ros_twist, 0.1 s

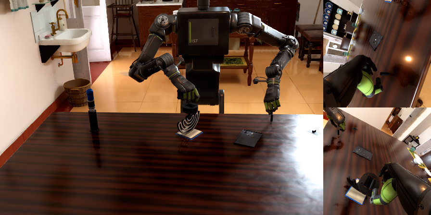R 490 -65 170, -5 5 -100, 54 84 2, 25, tips 16 19 107, 17 74 107, 6 44 74, -10 40 66, -21 39 59. L 332 364 45, 19 32 -93, -87 50 0, 10, tips 17 -29 106, 18 -65 108, 6 -43 74, -10 -40 66, -21 -39 59. Base. Camera 2046 0 828, -91 -11 -40, -11 99 -4

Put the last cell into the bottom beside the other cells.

right_twist: {linear: {x: 0.000, y: 0.000, z: 0.000}, angular: {x: 0.00, y: 0.00, z: 0.00}}
right_gripper: {position: 0.025}
right_thumb: {thumb_x: 0.000, thumb_y: 0.000, thumb_z: 0.000}
right_index: {index_x: 0.000, index_y: 0.000, index_z: 0.000}
right_middle: {middle_x: 0.000, middle_y: 0.000, middle_z: 0.000}
right_ring: {ring_x: 0.000, ring_y: 0.000, ring_z: 0.000}
right_little: {little_x: 0.000, little_y: 0.000, little_z: 0.000}
left_twist: {linear: {x: 0.008, y: -0.006, z: -0.043}, angular: {x: 0.00, y: 0.00, z: 0.00}}
left_gripper: {position: 0.010}
left_thumb: {thumb_x: 0.000, thumb_y: 0.000, thumb_z: 0.000}
left_index: {index_x: 0.000, index_y: 0.000, index_z: 0.000}
left_middle: {middle_x: 0.000, middle_y: 0.000, middle_z: 0.000}
left_ring: {ring_x: 0.000, ring_y: 0.000, ring_z: 0.000}
left_little: {little_x: 0.000, little_y: 0.000, little_z: 0.000}
cmd_vel: {linear: {x: 0.000, y: 0.000}, angular: {z: 0.00}}
